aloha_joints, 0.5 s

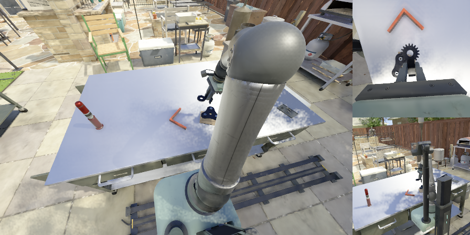R joints 16 13 -13 107 18 59 56, 471 -167 189, 12 18 -98, 99 -6 11, 20. Torso joints 406. Base. Head -13 52. Camera 6 133 651, 60 -14 -78, -23 -97 0
[0.283, 0.235, -0.222, 1.874, 0.306, 1.034, 0.972, 0.18, 0.406, 0.000, 0.000, 0.000, -0.234, 0.902]

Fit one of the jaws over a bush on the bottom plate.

[0.299, 0.272, -0.338, 1.878, 0.355, 0.994, 1.411, 0.09, 0.406, 0.000, 0.000, 0.000, -0.233, 0.902]
